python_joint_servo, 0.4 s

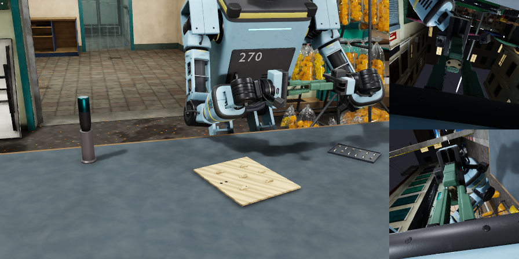R joints 48 6 -11 103 96 -78 34, 470 -10 230, -3 100 1, -2 1 -100, 13. L joints 52 22 -26 106 106 -60 -57, 470 10 232, 1 -100 -1, 100 1 -1, 26. Torso joints 411. Base. Camera 1589 -647 513, -92 23 -32, 24 97 0
right.servo_j([0.830, 0.111, -0.200, 1.802, 1.667, -1.368, 0.597])
right.gripper.move(0.013)
left.servo_j([0.910, 0.377, -0.458, 1.849, 1.842, -1.047, -0.992])
left.gripper.move(0.026)
torso.move(0.411)
base.move(0.000, 0.000, 0.000)

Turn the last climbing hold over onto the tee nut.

right.servo_j([0.830, 0.111, -0.199, 1.802, 1.668, -1.369, 0.596])
right.gripper.move(0.010)
left.servo_j([0.914, 0.375, -0.459, 1.841, 1.849, -1.057, -0.998])
left.gripper.move(0.040)
